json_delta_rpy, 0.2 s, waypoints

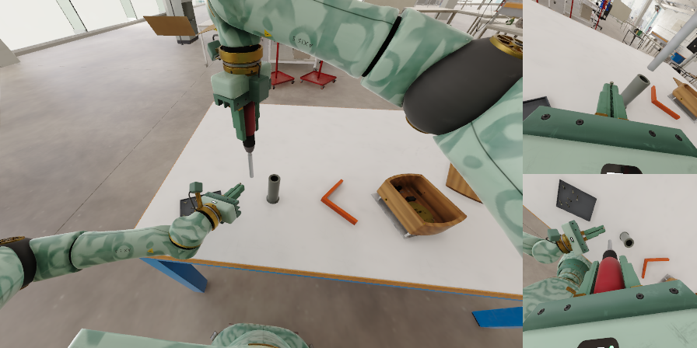R 503 70 1080, 1 -1 -100, 87 -50 1, 35. L 501 108 864, 88 -41 -24, -35 -91 24, 2. Base. Head 6 48. Camera 175 8 1299, 67 6 -74, 10 -100 0

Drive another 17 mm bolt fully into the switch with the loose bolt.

{"right": {"position": {"x": 1.9, "y": 19.3, "z": -6.3}, "rotation": {"roll": 0.2, "pitch": 0.3, "yaw": 0.0}, "grip": 0.23}, "left": {"position": {"x": -3.5, "y": -9.1, "z": 5.8}, "rotation": {"roll": 5.9, "pitch": -9.8, "yaw": -2.2}, "grip": 0.04}}
